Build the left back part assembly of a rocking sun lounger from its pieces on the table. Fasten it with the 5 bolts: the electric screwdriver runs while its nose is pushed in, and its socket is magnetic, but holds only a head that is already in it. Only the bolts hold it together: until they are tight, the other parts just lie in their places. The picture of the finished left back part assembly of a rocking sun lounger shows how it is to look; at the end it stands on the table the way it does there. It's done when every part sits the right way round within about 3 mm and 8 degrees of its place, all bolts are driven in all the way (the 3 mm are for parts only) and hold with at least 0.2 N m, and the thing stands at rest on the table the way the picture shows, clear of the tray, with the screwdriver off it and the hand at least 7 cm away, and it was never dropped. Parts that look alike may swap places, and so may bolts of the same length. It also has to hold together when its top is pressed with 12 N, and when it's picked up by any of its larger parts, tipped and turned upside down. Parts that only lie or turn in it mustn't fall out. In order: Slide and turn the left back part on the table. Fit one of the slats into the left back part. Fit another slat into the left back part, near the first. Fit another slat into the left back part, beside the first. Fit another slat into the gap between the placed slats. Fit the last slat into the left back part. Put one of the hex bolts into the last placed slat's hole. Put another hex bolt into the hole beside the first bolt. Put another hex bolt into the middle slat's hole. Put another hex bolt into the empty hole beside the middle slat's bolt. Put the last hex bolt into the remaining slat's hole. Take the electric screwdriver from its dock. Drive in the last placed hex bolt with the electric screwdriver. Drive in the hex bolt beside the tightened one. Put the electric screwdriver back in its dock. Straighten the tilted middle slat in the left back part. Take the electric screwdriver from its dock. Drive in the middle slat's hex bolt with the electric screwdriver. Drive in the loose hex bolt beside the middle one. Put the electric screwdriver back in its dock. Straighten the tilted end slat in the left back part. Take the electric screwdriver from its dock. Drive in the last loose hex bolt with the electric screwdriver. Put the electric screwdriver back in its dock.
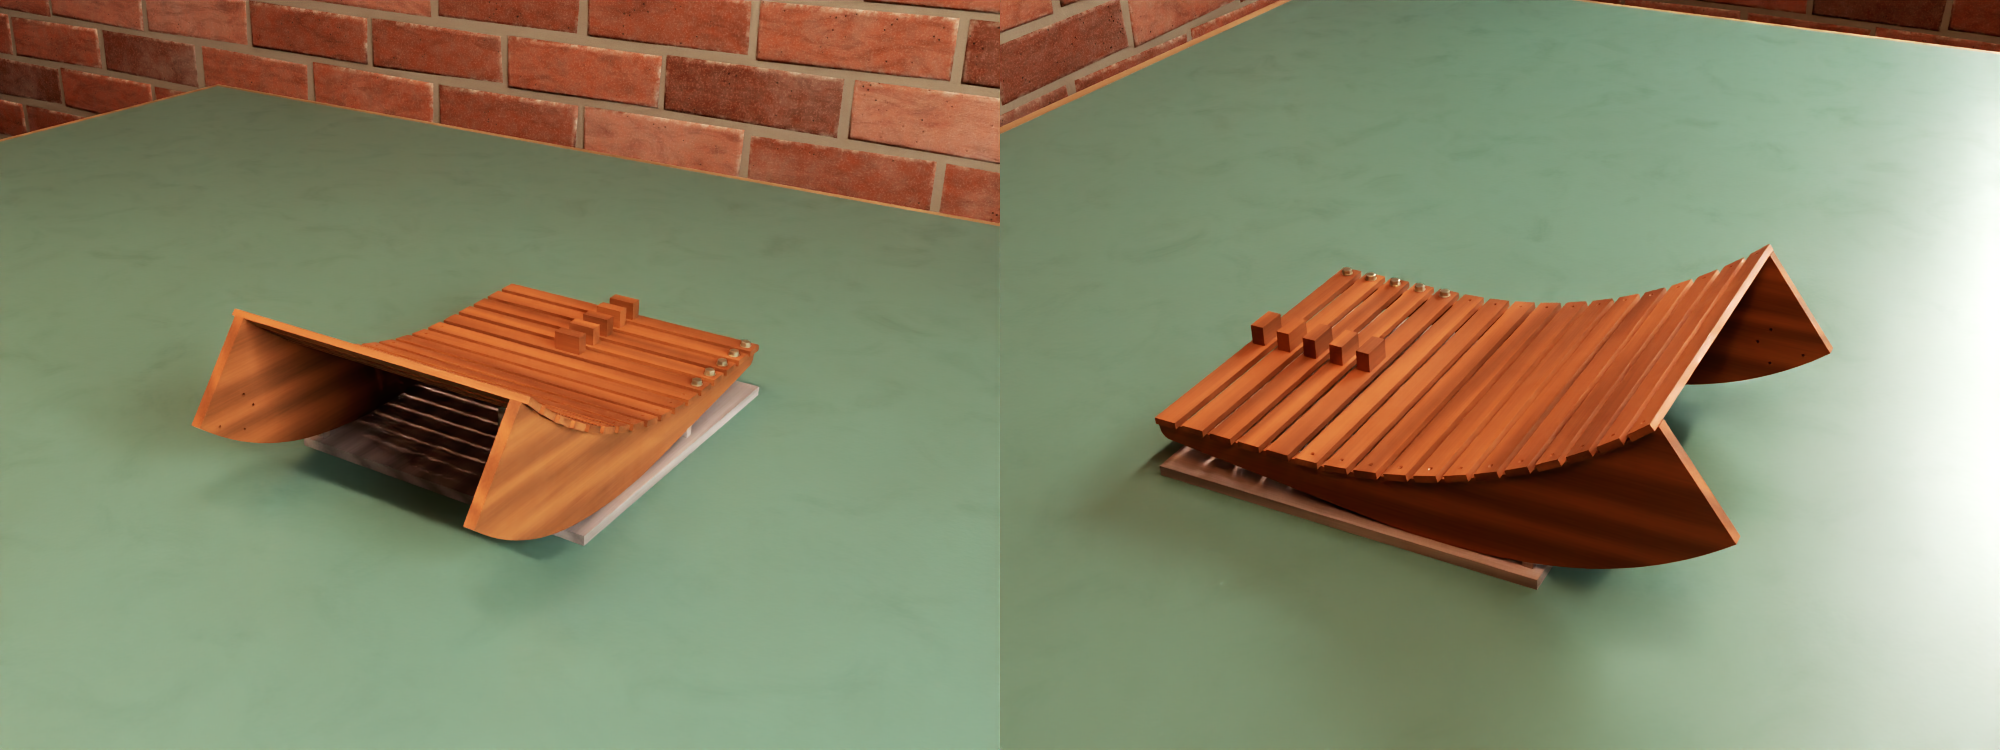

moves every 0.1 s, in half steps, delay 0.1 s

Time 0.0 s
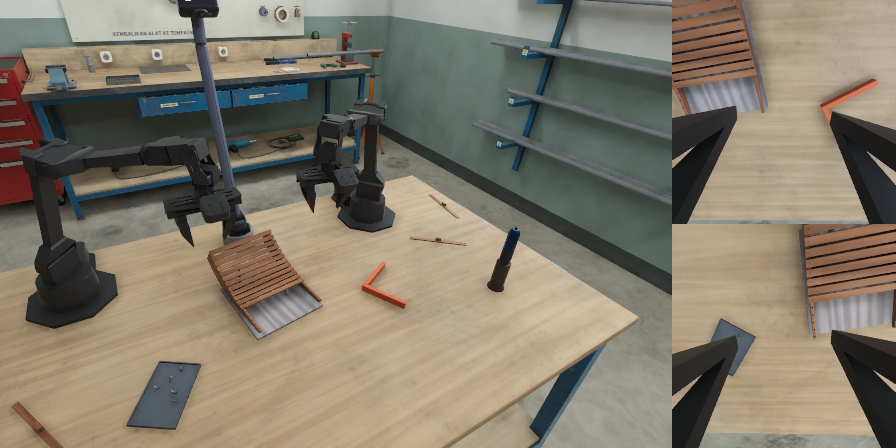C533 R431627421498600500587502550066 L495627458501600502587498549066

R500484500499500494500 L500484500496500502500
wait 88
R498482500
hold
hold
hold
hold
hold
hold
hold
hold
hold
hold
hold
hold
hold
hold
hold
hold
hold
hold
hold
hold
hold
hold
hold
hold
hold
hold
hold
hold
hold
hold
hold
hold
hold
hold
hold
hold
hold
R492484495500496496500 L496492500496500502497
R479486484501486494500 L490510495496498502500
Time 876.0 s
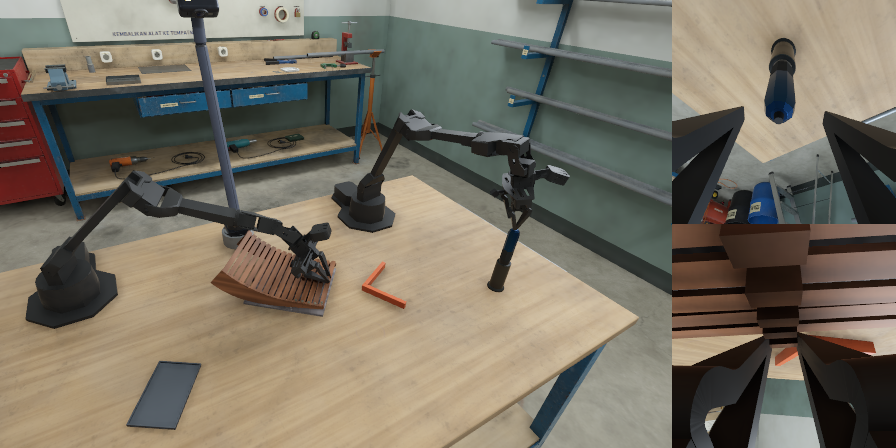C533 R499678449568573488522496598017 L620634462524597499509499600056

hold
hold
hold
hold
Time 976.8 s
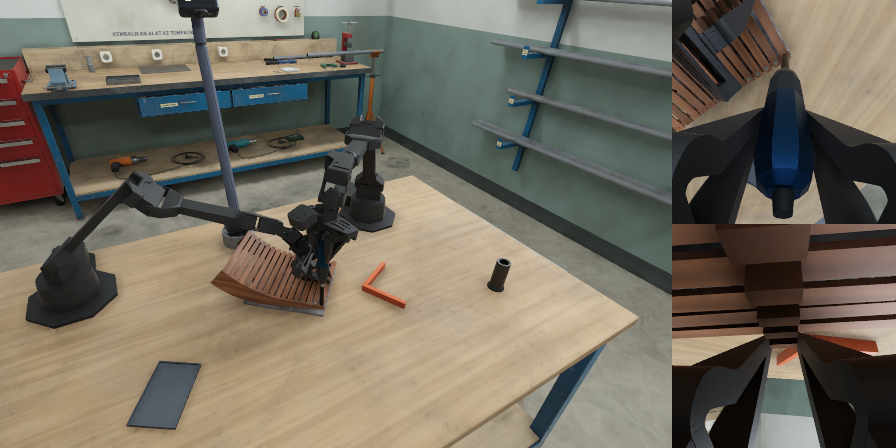C533 R500678449568573487523496597017 L494644428490598485576498435028

L486448497
R486540497501502510500 L482454496
R492514497502502504500 L472460496
R500484498500502498500 L468462495
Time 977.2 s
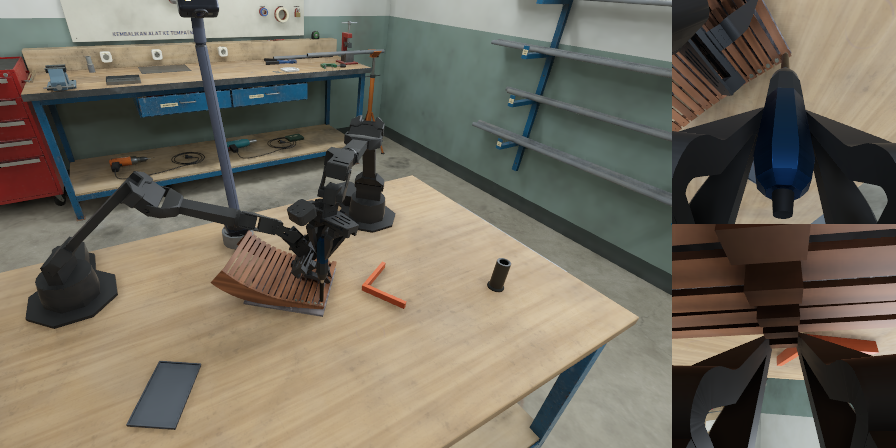C533 R500678449568573487523496597017 L494641428490598485576498435028

R504472500500502496500 L470466495
R506462501501500492500
R510454501 L488470497
R512448501501500490500
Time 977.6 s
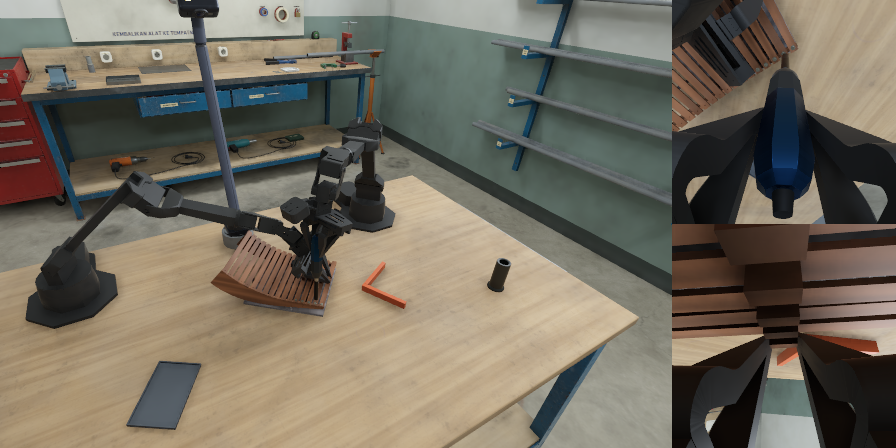C533 R500678449568573487523496597017 L490639428489598486576499435028

R512446501
R512448501
R512452501
R510458501501498492500
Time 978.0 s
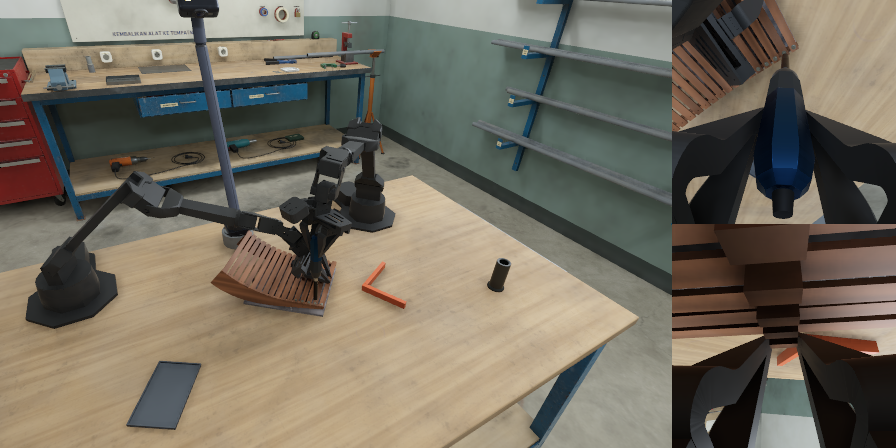C533 R499678449568573487523496597017 L490639428489598486576499435028

hold
hold
hold
hold
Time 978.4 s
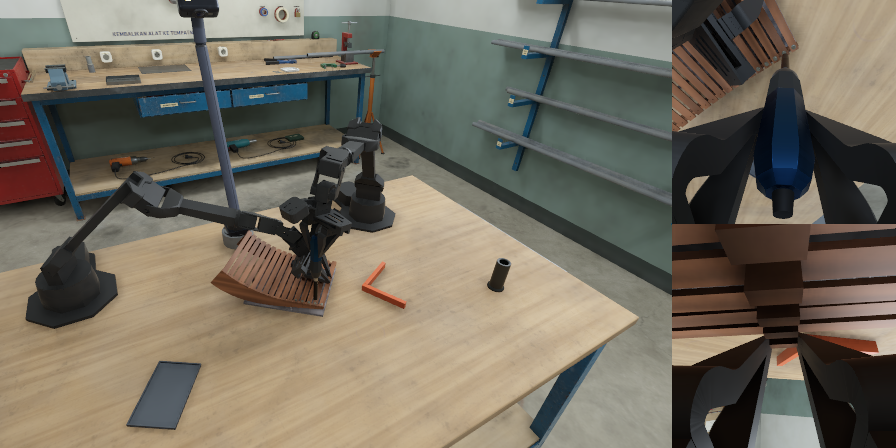C533 R499678449567573487523496597017 L490639428489598486576499435028

hold
hold
hold
hold
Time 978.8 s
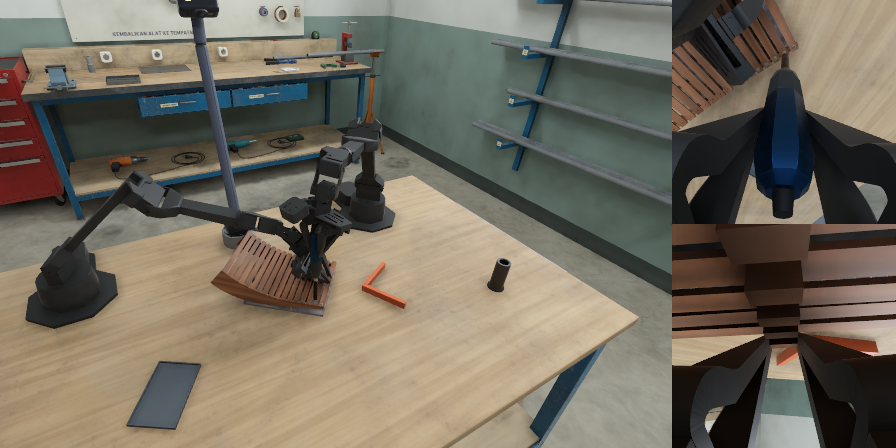C533 R500678449567573487523496597017 L490639428489598486576499435028

hold
hold
hold
hold
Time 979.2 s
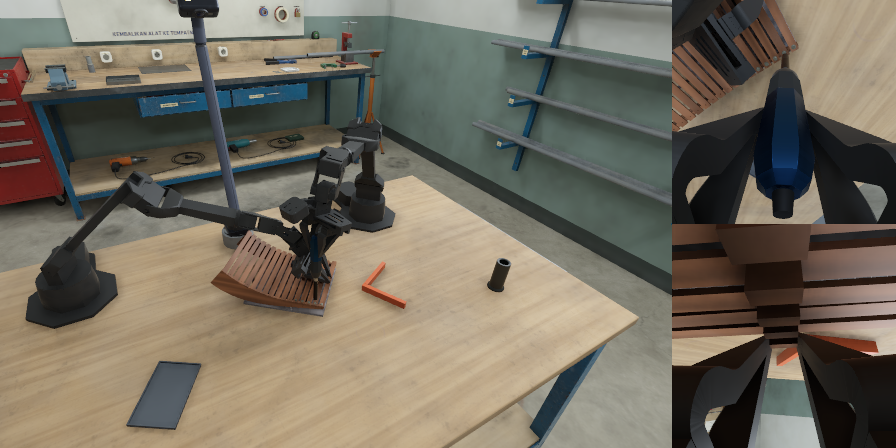C533 R500678449567573487523496597017 L490639428489598485576499435028

hold
R510460499
hold
hold
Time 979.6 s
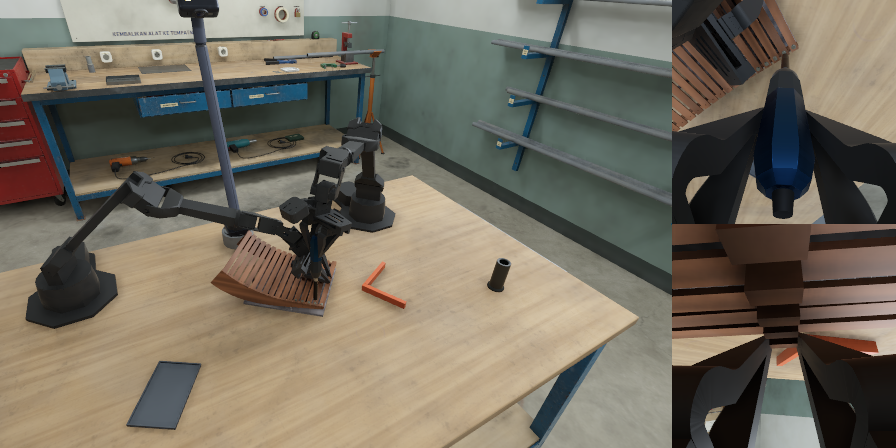C533 R500678449567573487523496597017 L490639428489598485576499435028

hold
hold
hold
hold
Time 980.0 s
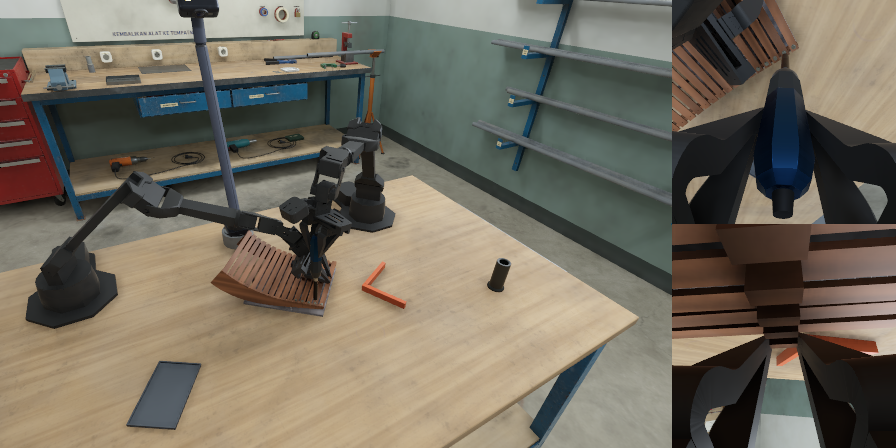C533 R500678449567573487523496597017 L490639428489598485576499435028

hold
hold
hold
hold
